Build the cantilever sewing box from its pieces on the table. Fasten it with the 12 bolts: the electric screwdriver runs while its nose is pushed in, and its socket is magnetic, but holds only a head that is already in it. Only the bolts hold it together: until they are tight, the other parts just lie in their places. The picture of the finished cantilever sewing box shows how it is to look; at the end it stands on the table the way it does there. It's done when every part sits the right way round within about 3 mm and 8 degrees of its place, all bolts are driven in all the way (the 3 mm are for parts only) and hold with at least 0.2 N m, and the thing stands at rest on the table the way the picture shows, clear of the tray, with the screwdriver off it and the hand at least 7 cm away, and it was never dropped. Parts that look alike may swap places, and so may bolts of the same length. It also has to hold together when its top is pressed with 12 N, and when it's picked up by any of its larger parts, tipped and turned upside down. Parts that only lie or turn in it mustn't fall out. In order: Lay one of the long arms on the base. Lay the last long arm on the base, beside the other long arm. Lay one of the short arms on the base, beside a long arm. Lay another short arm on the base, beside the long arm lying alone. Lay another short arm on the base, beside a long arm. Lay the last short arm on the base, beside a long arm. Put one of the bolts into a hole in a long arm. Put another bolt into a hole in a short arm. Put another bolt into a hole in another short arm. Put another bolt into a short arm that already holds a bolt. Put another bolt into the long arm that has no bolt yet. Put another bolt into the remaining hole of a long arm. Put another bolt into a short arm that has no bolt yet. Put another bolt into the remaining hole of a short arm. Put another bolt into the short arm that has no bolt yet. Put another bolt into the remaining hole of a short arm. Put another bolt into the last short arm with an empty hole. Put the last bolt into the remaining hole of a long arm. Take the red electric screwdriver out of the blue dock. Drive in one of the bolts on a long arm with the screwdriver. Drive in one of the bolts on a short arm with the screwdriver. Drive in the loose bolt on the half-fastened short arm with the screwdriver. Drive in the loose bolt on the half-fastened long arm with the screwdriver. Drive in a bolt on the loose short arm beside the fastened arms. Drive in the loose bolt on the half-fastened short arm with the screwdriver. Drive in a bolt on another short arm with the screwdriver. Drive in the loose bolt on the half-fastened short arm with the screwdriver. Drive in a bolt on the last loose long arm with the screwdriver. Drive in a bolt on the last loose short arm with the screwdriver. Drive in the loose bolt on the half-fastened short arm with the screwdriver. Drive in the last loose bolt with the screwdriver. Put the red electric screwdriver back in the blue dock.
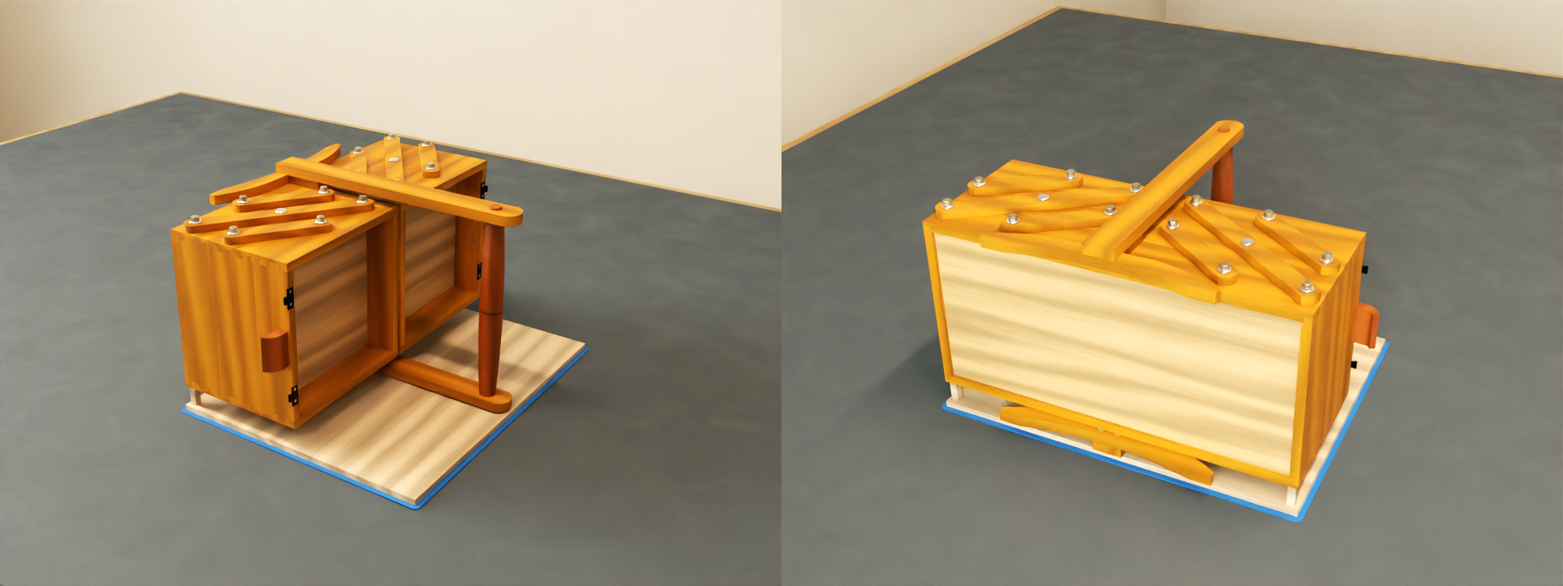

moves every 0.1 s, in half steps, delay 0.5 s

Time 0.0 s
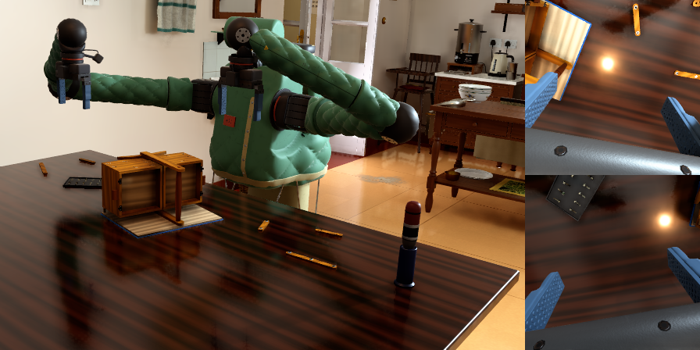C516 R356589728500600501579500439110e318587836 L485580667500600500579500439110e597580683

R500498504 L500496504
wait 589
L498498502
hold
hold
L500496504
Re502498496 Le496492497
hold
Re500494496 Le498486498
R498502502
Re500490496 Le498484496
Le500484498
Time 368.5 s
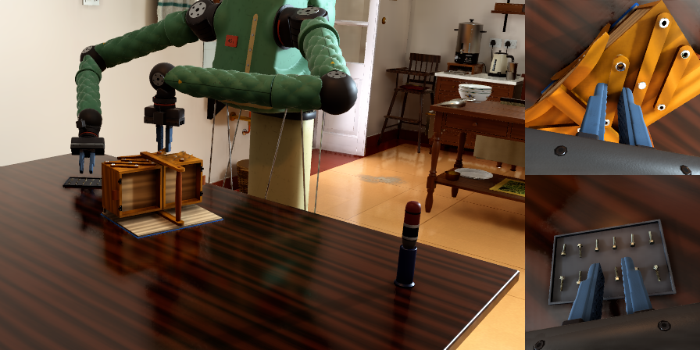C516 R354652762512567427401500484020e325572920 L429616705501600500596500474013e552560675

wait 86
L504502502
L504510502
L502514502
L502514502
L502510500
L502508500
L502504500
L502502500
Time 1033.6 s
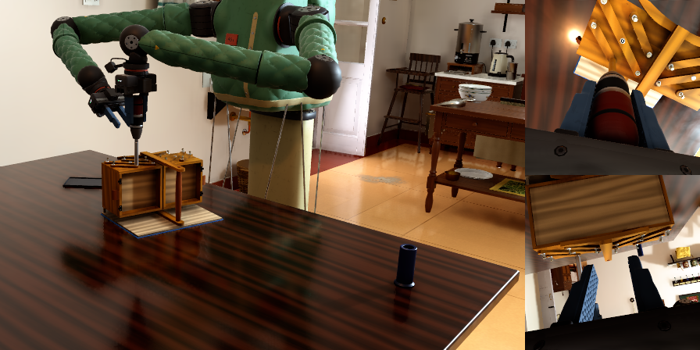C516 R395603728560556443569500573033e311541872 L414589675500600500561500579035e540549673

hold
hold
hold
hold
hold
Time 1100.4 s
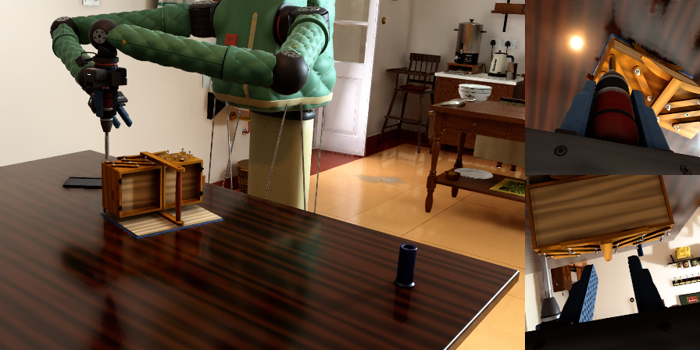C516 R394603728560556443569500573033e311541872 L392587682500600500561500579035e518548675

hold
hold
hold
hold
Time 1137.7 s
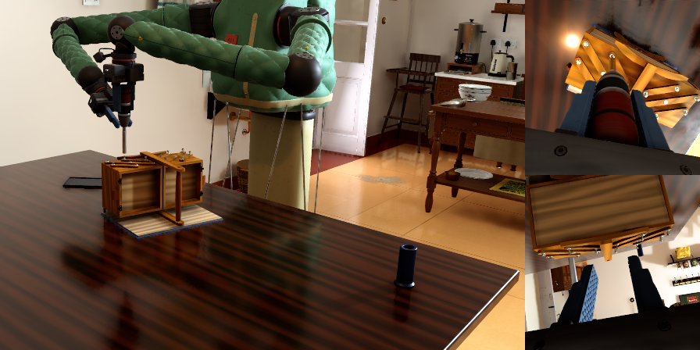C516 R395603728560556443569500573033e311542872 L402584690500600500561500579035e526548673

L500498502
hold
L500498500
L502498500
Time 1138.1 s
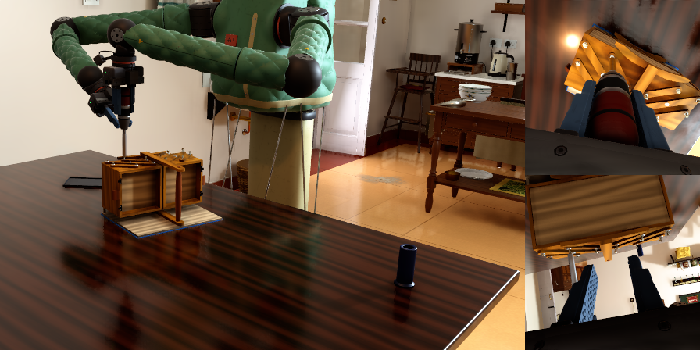C516 R395603728560556443569500573033e311542872 L403586690500600500561500579035e527549673

hold
L504498502
hold
L502500502
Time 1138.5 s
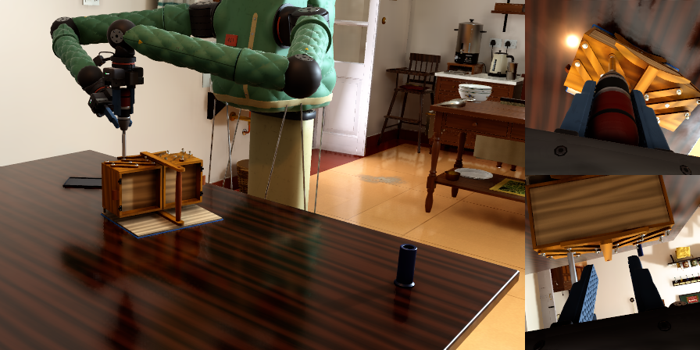C516 R395603728560556443569500573033e311542872 L402586690500600500561500579035e526549673

L502502502
hold
hold
hold
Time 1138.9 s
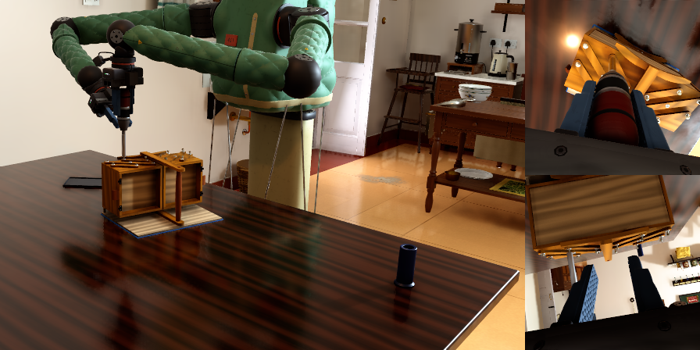C516 R395603728560556443569500573033e311542872 L402587690500600500561500579035e526550674

hold
hold
hold
hold
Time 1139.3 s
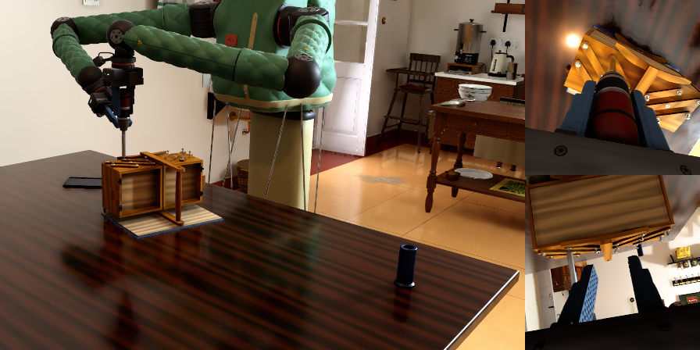C516 R395603728560556443569500573033e311542872 L402587690500600500561500579035e526550674

hold
hold
hold
hold
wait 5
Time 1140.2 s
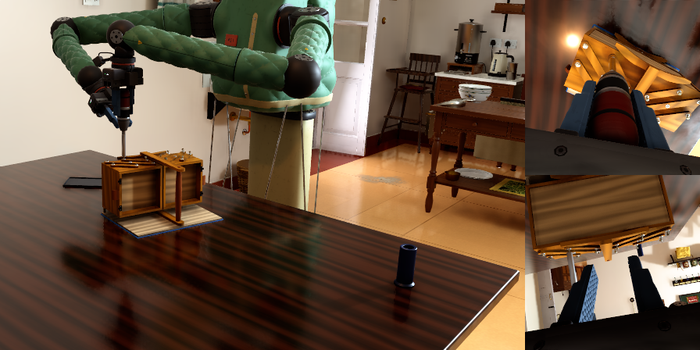C516 R395603728560556443569500573033e311542872 L402587690500600500561500579035e526550674

hold
hold
hold
hold
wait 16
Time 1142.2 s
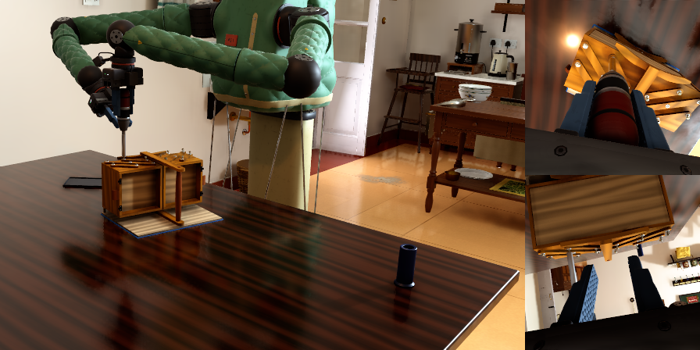C516 R395603728560556443569500573033e311542872 L402587690500600500561500579035e526550674

hold
hold
hold
hold
hold
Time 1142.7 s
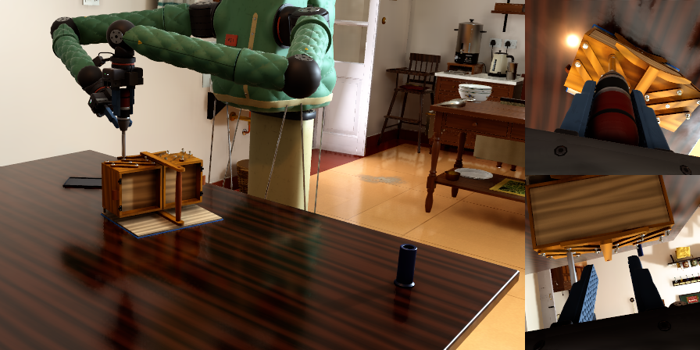C516 R395603728560556443569500573033e311542872 L402587690500600500561500579035e526550674

hold
hold
hold
hold
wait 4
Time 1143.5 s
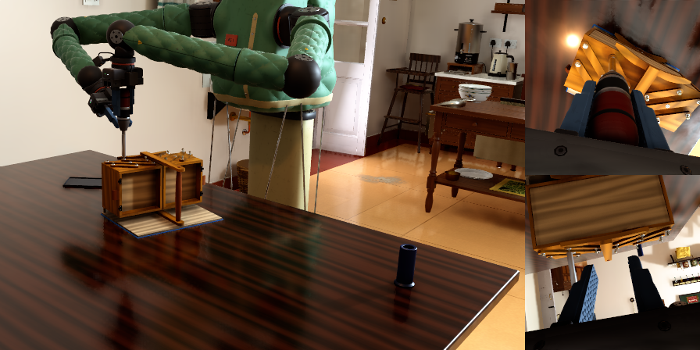C516 R395603728560556443569500573033e311542872 L402587690500600500561500579035e526550674

hold
hold
hold
hold
hold
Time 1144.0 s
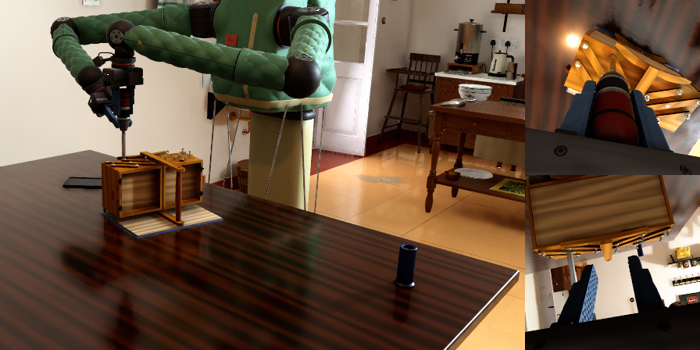C516 R395603728560556443569500573033e311542872 L402587690500600500561500579035e526550674

hold
hold
hold
hold
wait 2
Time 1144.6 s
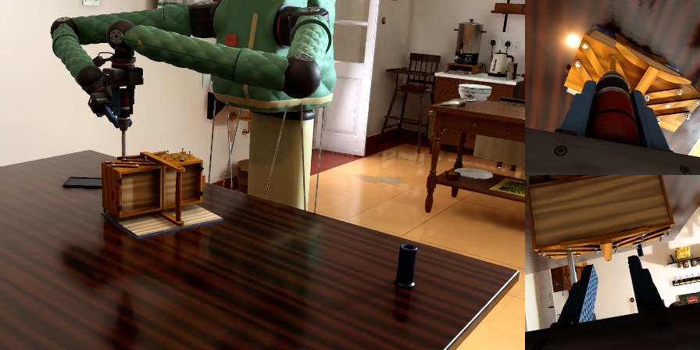C516 R395603728560556443569500573033e311542872 L402587690500600500561500579035e526550674

hold
hold
hold
hold
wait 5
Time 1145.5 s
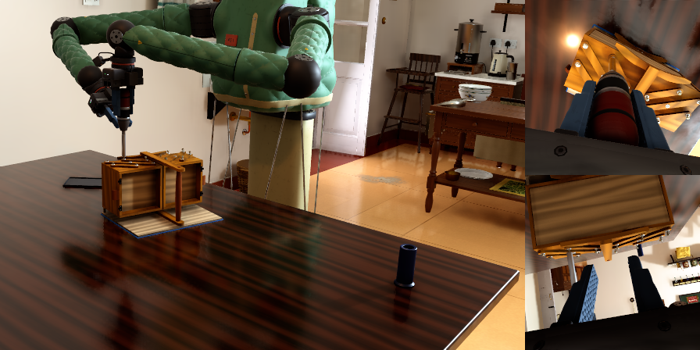C516 R395603728560556443569500573033e311542872 L402587690500600500561500579035e526550674

hold
hold
hold
hold
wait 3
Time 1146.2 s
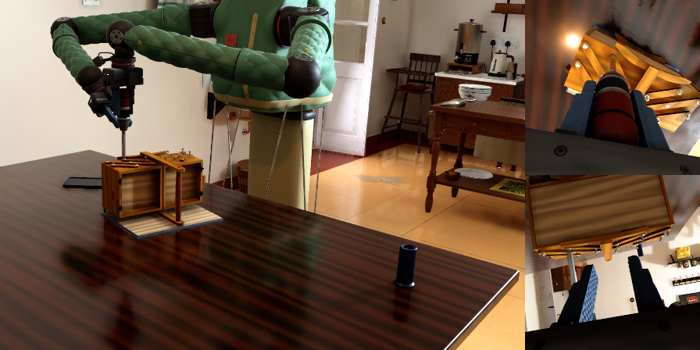C516 R395603728560556443569500573033e311542872 L402587690500600500561500579035e526550674

hold
hold
hold
hold
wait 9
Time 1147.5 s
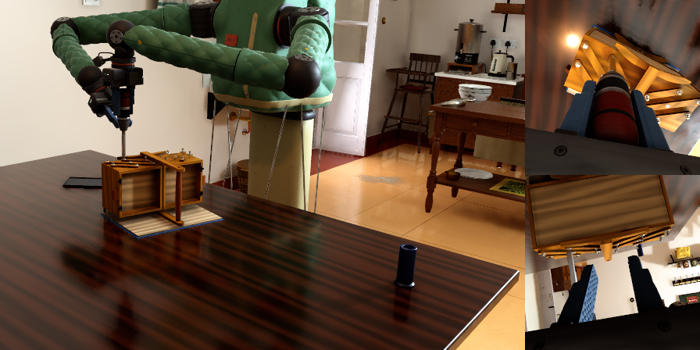C516 R395603728560556443569500573033e311542872 L402587690500600500561500579035e526550674

hold
hold
hold
hold
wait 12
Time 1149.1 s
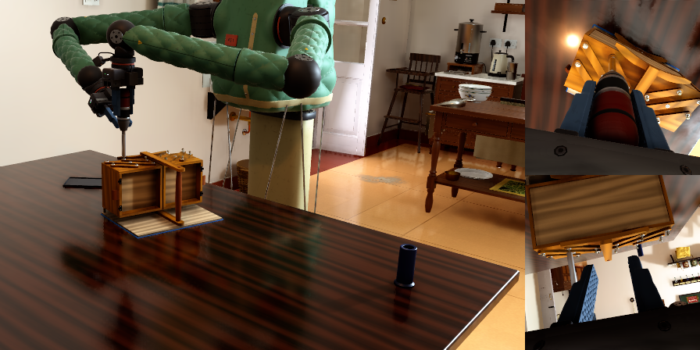C516 R395603728560556443569500573033e311542872 L402587690500600500561500579035e526550674

hold
hold
hold
hold
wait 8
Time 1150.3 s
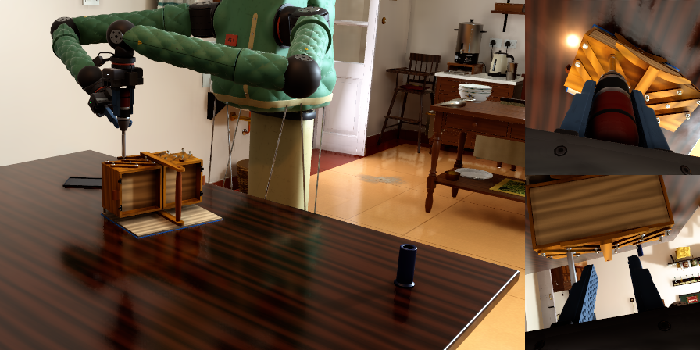C516 R395603728560556443569500573033e311542872 L402587690500600500561500579035e526550674

hold
L504502502
L504504502
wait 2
L502502504
hold
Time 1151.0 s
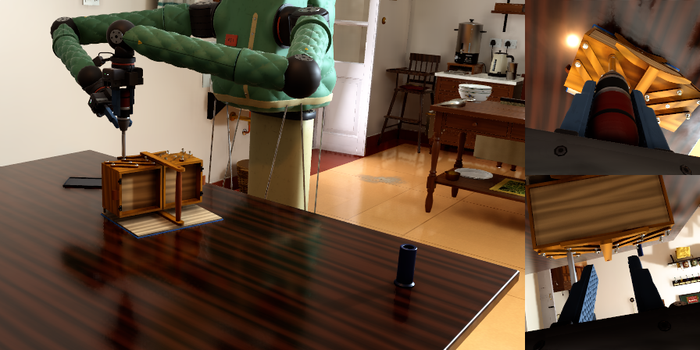C516 R395603728560556443569500573033e311542872 L402587690500600500561500579035e526550674

hold
L502504500
hold
hold
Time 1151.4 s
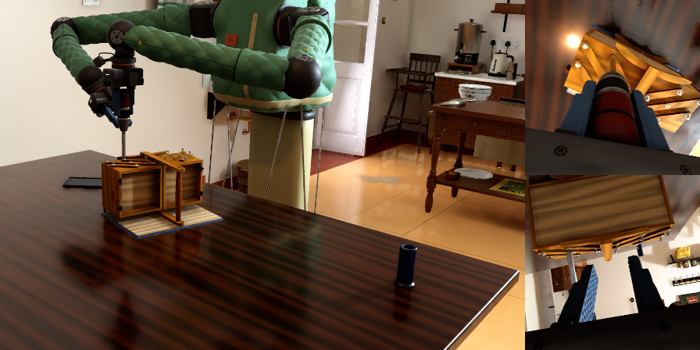C516 R395603728560556443569500573033e311542872 L402587690499600500561500579035e526550674

hold
L504502500
L506502501
hold
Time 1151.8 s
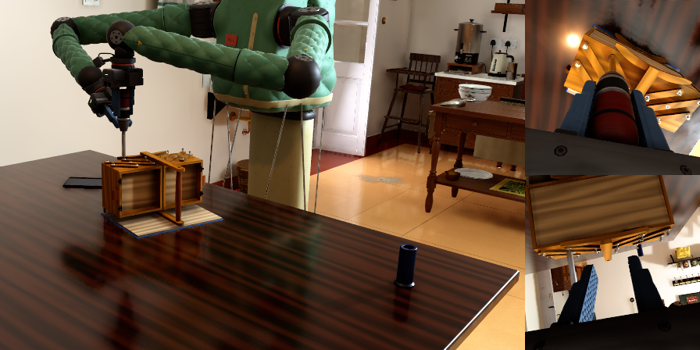C516 R395603728560556443569500573033e311542872 L402587690500600500561500579035e526550674

hold
hold
L502502502
hold
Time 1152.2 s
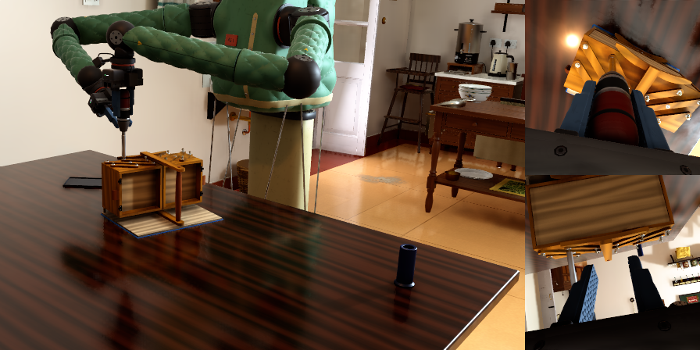C516 R395603728560556443569500573033e311542872 L402587690500600500561500579035e526550674

hold
L504504502
hold
hold
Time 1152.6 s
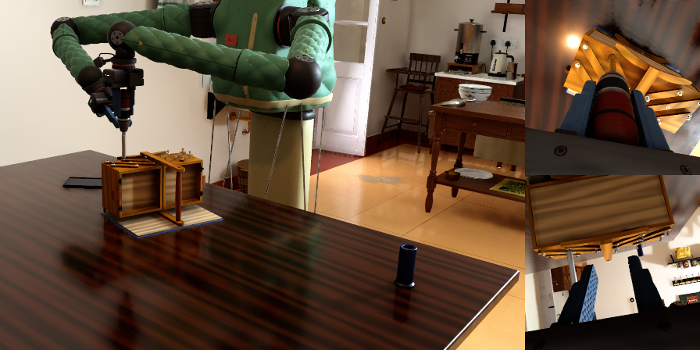C516 R395603728560556443569500573033e311542872 L402587690499600500561500579035e527550674

hold
hold
hold
hold
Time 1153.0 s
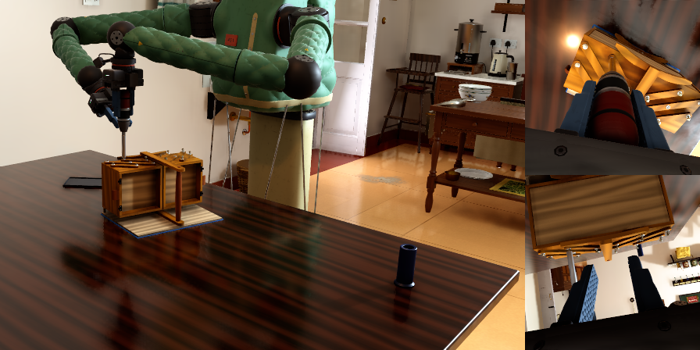C516 R395603728560556443569500573033e311542872 L402588690499600500561500579035e526550674

L502504502
hold
hold
hold
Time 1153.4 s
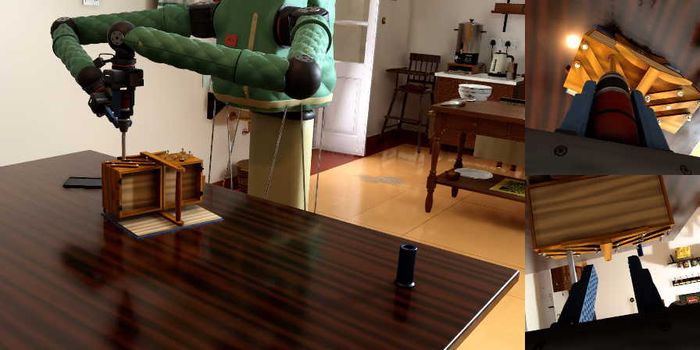C516 R395603728560556443569500573033e311542872 L402588690499600500561500579035e527550674

L504504502
hold
hold
hold
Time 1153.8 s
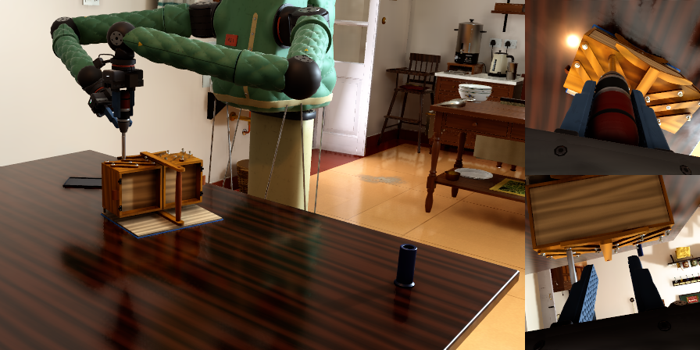C516 R395603728560556443569500573033e311542872 L402588690500600500561500579035e526550674

L502504502
hold
hold
hold
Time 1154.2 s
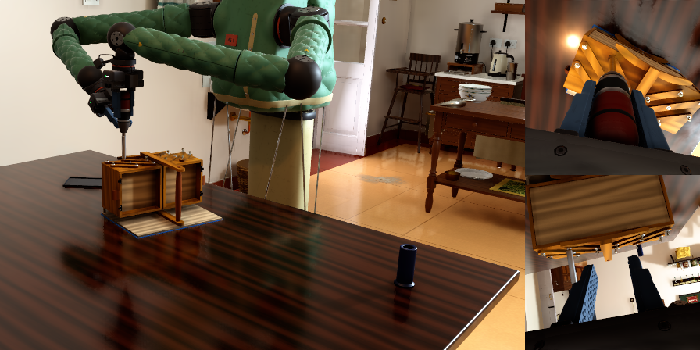C516 R395603728560556443569500573033e311542872 L402588690499600500561501579035e527551674

hold
hold
hold
L502504502
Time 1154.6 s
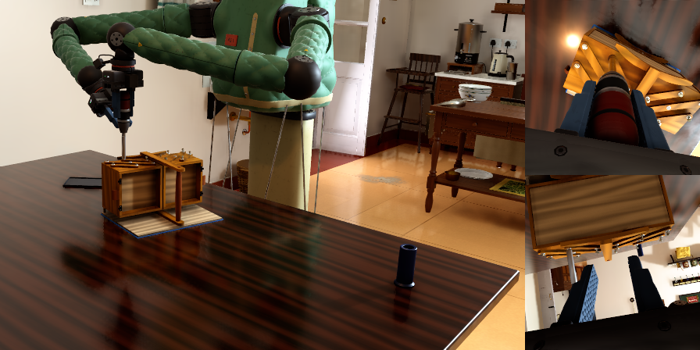C516 R395603728560556443569500573033e311542872 L402588690500600500561500579035e526551674

hold
hold
hold
L504502500
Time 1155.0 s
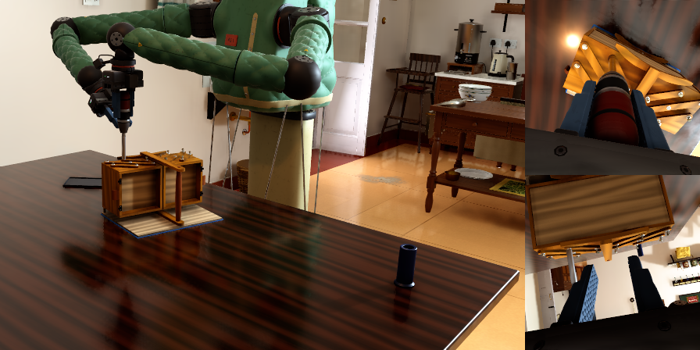C516 R395603728560556443569500573033e311542872 L402588690500600500561500579035e526551674

hold
hold
L502504502
hold
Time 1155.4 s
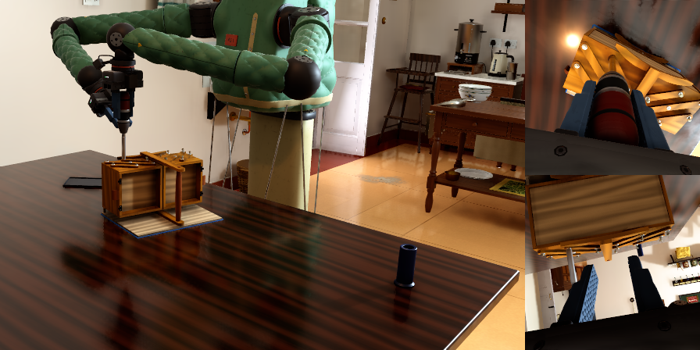C516 R395603728560556443569500573033e311542872 L402589690500600500561500579035e526551674

hold
hold
hold
hold
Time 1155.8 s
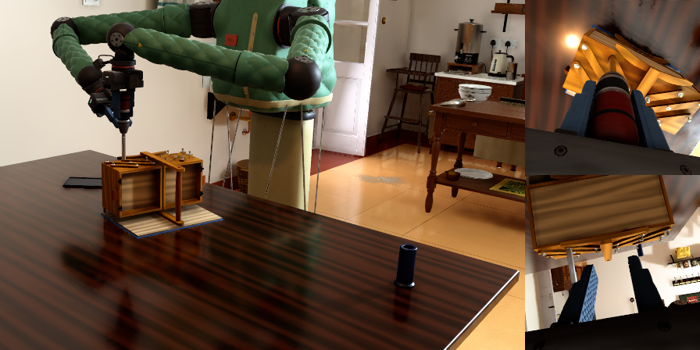C516 R395603728560556443569500573033e311542872 L402589690500600500561500579035e526551674

hold
hold
hold
hold
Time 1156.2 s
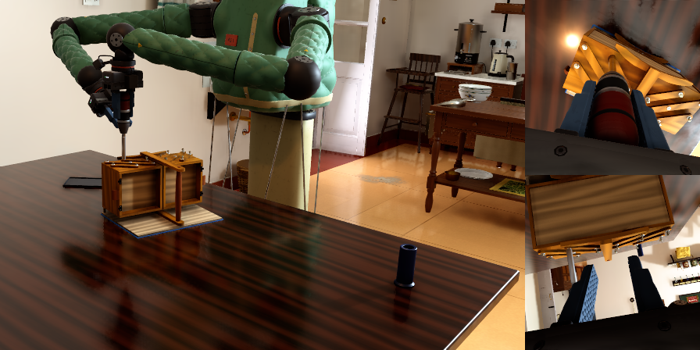C516 R395603728560556443569500573033e311542872 L402589690500600500561500579035e526551674

hold
hold
hold
hold
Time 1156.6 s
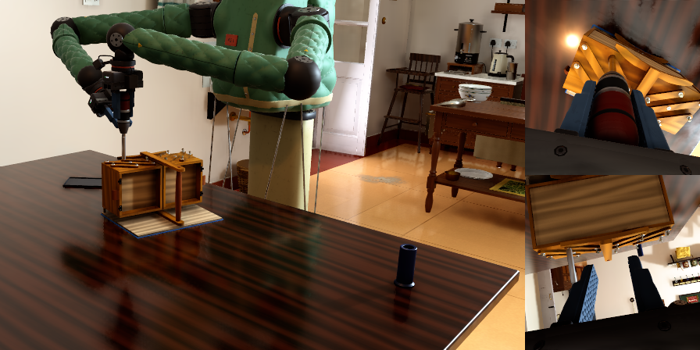C516 R395603728560556443569500573033e311542872 L402589690500600500561500579035e526551674

hold
hold
hold
hold
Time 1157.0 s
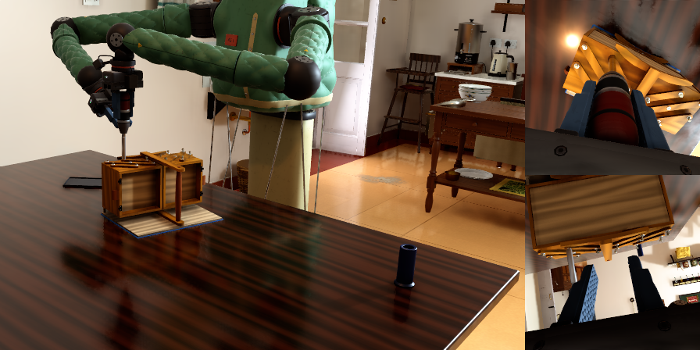C516 R395603728560556443569500573033e311542872 L402589690500600500561500579035e526551674

hold
hold
hold
hold
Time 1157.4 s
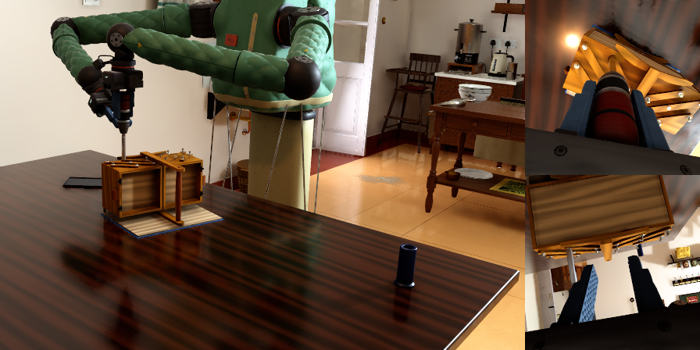C516 R395603728560556443569500573033e311542872 L402589690500600500561500579035e526551674

hold
hold
hold
hold
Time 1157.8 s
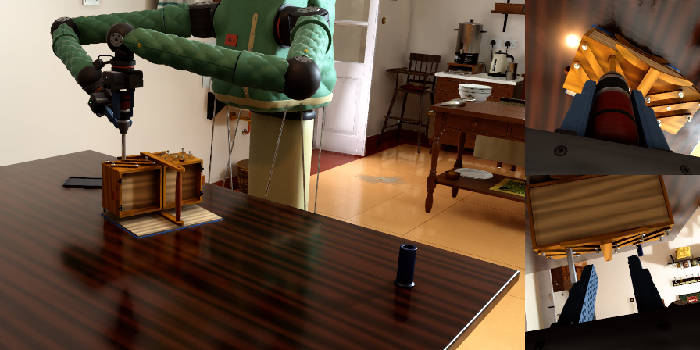C516 R395603728560556443569500573033e311542872 L402589690500600500561500579035e526551674

hold
hold
hold
hold
